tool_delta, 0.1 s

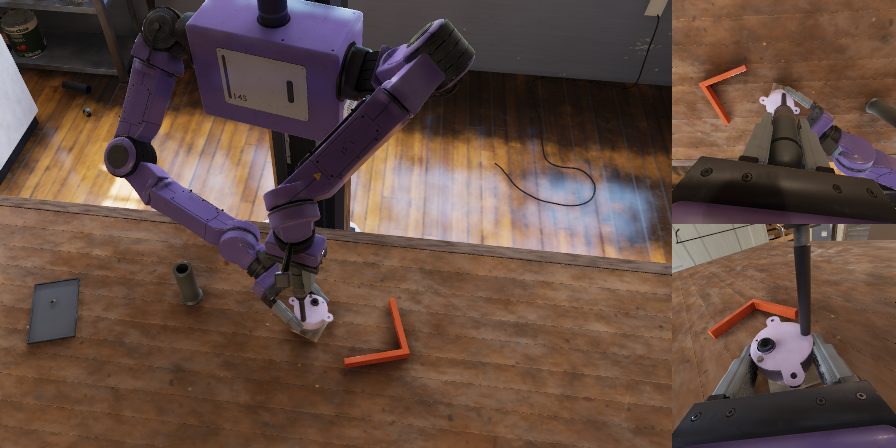R -57 1121 651, 71 34 -61, -65 0 -76, 68. L -70 951 621, 1 100 0, -94 0 35, 31. Base. Camera 1923, 0 79 62, 100 0 0

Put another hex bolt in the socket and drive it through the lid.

R500500501500500500493 L501500499500501500469 B500500500
